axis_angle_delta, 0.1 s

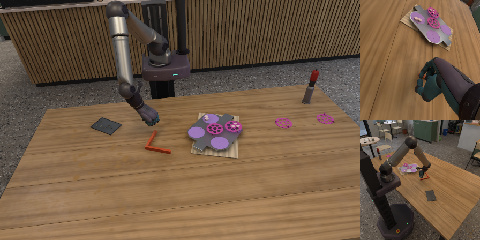R 429 -80 59, -22 -16 -96, 32 92 -23, 0, tips 18 37 104, 19 55 106, 6 43 71, -10 40 63, -21 39 57. Base. Camera 1452 13 877, -78 5 -62, 10 99 -4

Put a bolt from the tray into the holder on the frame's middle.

position: -1.4 -7.1 -0.5; rotation: 0.40 0.51 0.76 5.9; gripper: 0.3; thumb: 0.0 -0.4 0.2; index: -0.1 0.5 0.2; middle: 0.0 0.0 0.1; ring: 0.0 0.0 0.2; little: 0.0 0.0 0.2
